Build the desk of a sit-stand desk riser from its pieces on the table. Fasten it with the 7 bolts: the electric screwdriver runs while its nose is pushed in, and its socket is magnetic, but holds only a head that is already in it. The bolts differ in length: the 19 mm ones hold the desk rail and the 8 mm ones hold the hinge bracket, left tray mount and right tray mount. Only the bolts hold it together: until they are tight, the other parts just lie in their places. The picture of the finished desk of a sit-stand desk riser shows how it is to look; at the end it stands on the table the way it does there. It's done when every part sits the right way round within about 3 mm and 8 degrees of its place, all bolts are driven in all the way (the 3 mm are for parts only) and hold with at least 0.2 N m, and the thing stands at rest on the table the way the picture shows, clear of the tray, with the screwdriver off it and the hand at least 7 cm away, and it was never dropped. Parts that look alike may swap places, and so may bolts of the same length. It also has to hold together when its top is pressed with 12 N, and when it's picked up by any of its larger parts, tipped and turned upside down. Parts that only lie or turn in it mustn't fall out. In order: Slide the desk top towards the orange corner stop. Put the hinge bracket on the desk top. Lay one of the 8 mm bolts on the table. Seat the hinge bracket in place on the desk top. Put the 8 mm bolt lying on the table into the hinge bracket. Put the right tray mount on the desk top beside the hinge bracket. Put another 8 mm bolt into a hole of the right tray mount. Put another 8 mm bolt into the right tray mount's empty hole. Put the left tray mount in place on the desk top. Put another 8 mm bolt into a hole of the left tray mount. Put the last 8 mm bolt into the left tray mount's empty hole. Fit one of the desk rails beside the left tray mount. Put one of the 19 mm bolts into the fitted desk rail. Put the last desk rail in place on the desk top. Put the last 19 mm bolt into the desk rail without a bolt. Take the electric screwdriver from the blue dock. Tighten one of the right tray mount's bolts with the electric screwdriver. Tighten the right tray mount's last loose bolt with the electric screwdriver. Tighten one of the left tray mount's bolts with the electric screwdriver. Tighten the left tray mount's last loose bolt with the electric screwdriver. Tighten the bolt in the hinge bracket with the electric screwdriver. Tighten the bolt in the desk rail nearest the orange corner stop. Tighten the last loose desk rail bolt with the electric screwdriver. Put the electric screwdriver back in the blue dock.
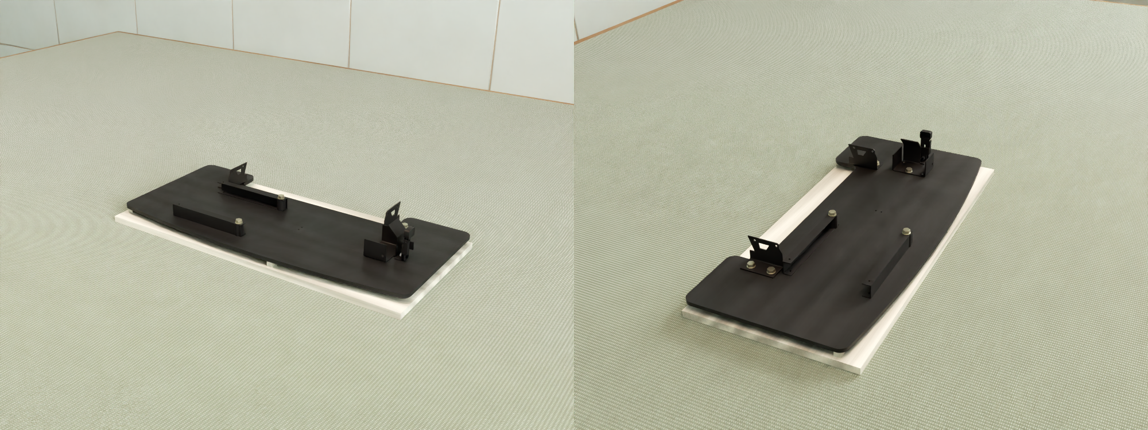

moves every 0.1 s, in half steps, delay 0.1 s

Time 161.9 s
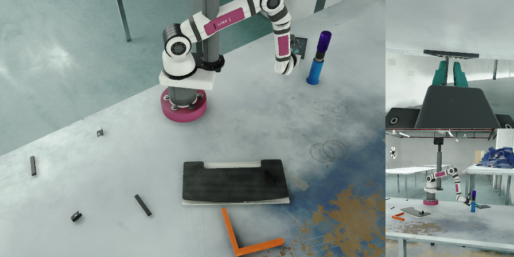C549 R596709529538539584409500542013

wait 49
R499502502
R498504503
R499508506
R501508507
R502508505
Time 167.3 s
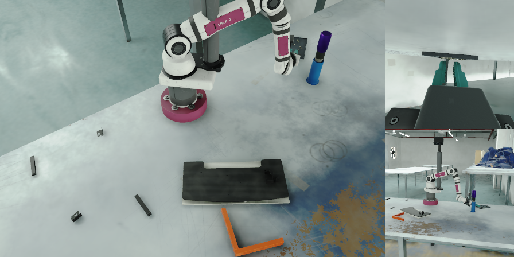C549 R596710531538539584409500542013

R503506504
R501504503
R501502503
R501502503
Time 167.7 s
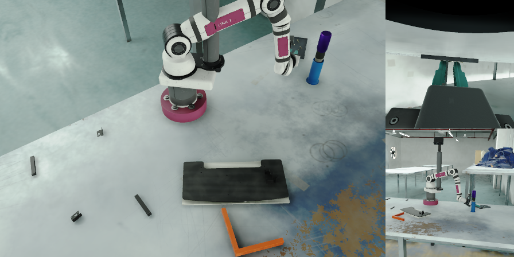C549 R596711531538539584409500542013

R501504503
hold
R501504503
R501504503
